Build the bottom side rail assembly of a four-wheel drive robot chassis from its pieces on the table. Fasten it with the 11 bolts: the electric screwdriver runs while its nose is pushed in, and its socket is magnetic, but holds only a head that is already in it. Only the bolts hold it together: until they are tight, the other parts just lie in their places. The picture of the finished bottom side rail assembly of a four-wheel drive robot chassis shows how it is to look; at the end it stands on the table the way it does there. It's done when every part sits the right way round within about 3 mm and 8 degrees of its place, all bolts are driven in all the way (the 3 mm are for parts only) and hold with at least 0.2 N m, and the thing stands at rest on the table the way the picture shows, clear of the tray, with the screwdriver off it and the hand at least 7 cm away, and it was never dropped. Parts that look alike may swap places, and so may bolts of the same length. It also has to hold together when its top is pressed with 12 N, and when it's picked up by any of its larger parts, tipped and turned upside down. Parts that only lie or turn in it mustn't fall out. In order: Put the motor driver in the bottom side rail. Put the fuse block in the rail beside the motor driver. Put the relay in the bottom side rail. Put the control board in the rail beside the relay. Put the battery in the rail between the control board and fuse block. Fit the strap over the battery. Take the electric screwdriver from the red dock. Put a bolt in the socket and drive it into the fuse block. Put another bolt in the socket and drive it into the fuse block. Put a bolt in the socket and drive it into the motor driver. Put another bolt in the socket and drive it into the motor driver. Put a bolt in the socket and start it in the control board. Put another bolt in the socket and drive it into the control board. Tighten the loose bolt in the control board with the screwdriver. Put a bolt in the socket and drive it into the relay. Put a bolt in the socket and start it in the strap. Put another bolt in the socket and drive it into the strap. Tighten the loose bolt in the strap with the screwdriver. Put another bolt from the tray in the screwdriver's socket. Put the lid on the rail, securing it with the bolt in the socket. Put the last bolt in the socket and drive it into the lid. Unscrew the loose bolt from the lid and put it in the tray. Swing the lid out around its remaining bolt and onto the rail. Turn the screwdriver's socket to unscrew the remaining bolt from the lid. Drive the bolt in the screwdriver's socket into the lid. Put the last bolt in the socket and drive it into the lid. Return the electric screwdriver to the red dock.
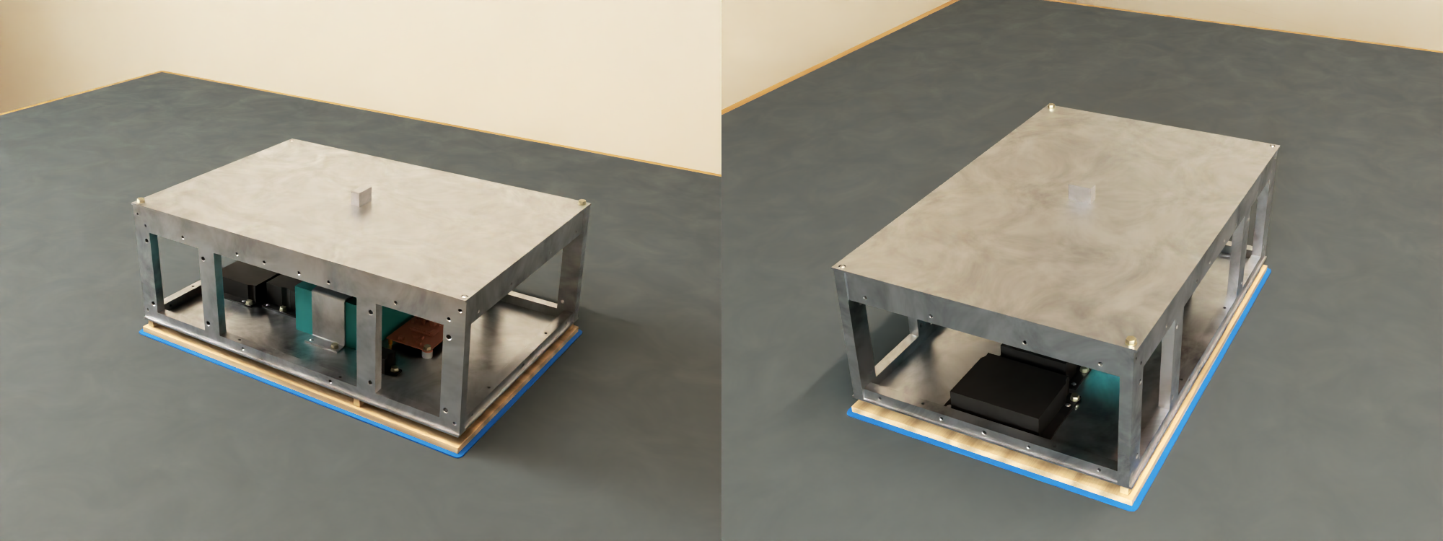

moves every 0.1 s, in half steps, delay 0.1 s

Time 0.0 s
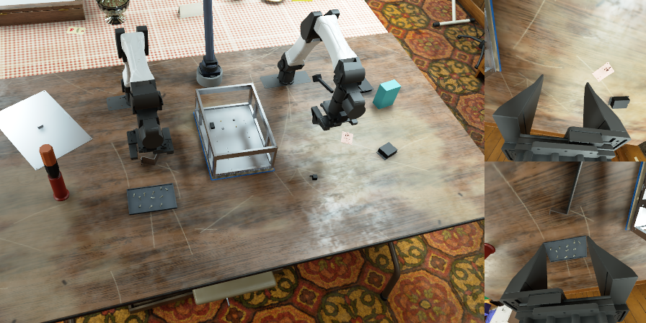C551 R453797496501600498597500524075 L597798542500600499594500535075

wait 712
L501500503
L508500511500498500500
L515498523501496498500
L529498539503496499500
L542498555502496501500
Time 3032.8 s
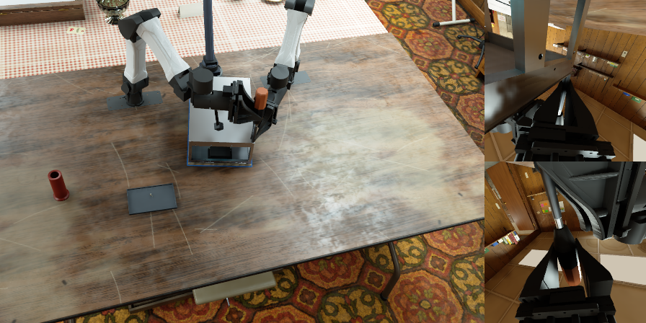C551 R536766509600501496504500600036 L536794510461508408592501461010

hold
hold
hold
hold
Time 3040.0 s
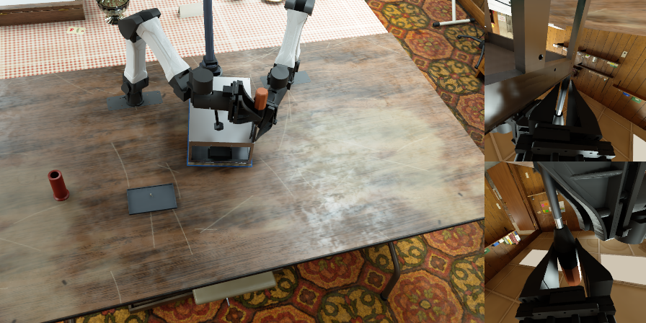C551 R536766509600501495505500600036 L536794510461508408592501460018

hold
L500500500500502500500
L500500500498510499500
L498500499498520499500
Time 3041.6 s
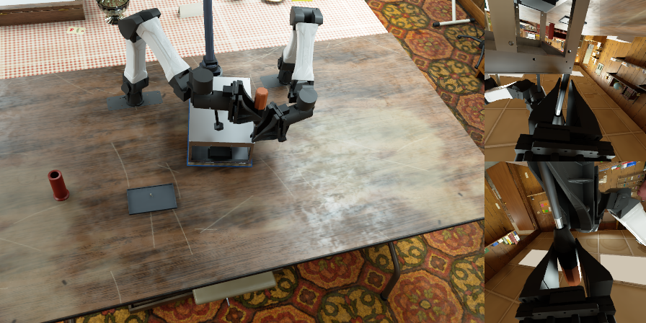C551 R536766509600501496504500600036 L536794509411508455545500411018

hold
L500502500500500500483
hold
hold
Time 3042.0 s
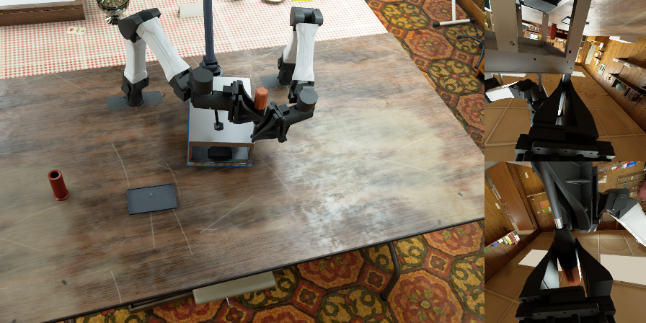C551 R536766509600501496504500600036 L536794509411508456544500410010

hold
hold
hold
hold
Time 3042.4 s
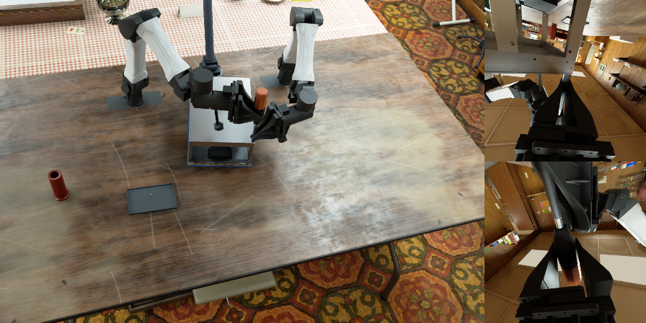C551 R536766509600501496504500600036 L536794509411508456544500410009

hold
L503502499500496500500
L504502497502488501500
L504502497502480501500
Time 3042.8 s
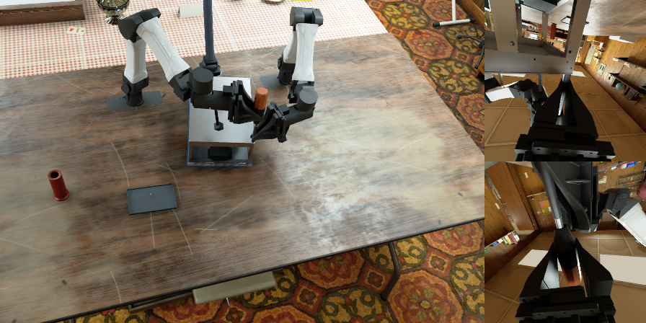C551 R536766509600501496504500600036 L536794509411507456545500410009

L506502496502468501500
L506500496502460501500
L507500499501456503500
L507500499501454503500
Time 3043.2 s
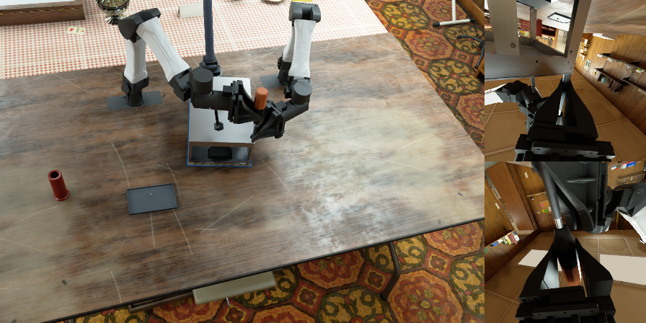C551 R536766509600501496504500600036 L536794509421507439562500421009

L507498499501456503500
L507498499502456501500
L504498502503456504500
L502498501501458503500
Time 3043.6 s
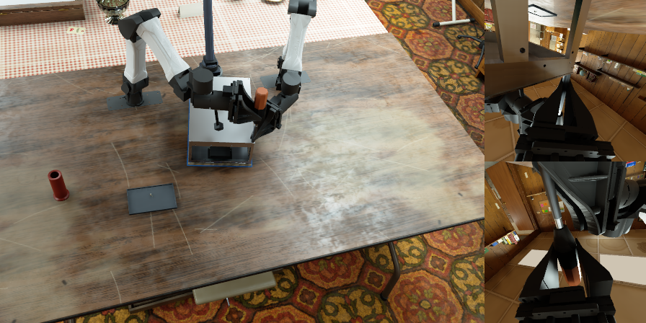C551 R536766509600501496504500600036 L536794509442508419582501442009

L502496501501466503500
L502498501502476501500
L502498501500488500500
hold
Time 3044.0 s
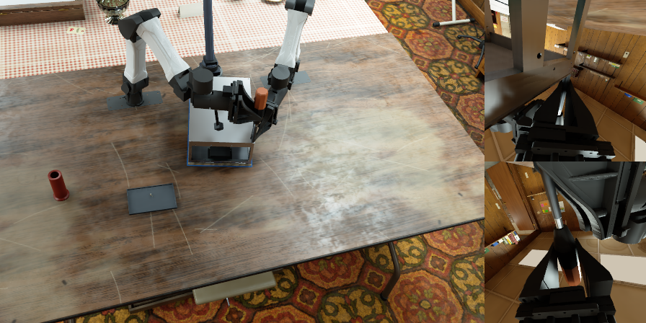C551 R536766509600501496504500600036 L536794510460508409592501460010

L500498500
hold
hold
hold
